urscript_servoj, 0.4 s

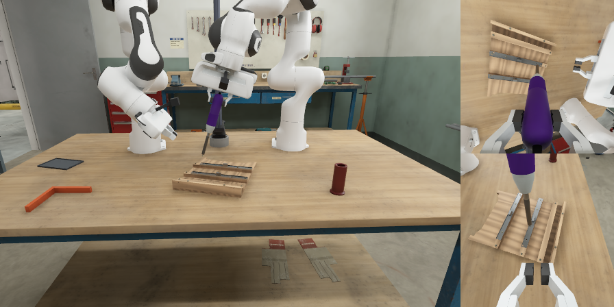R joints 15 -1 2 149 75 46 45, 456 -155 941, 1 72 -69, 100 -1 0, 9. L joints 16 -7 25 135 23 42 25, 438 0 1053, 0 -28 -96, 1 -96 28, 33. Camera 1343 5 1186, -94 4 -33, 4 100 0
servoj([0.2563, -0.0229, 0.0320, 2.6064, 1.3089, 0.8036, 0.7802]) # right
rq_move(227) # right
servoj([0.2767, -0.1225, 0.4358, 2.3594, 0.4049, 0.7346, 0.4410]) # left
rq_move(149) # left

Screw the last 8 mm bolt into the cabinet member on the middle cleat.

servoj([0.1715, -0.1680, -0.0110, 2.6176, 0.8992, 0.8075, 1.0561]) # right
rq_move(225) # right
servoj([0.3267, 0.0972, 0.5317, 2.1675, -0.0170, 0.8425, 0.8692]) # left
rq_move(255) # left
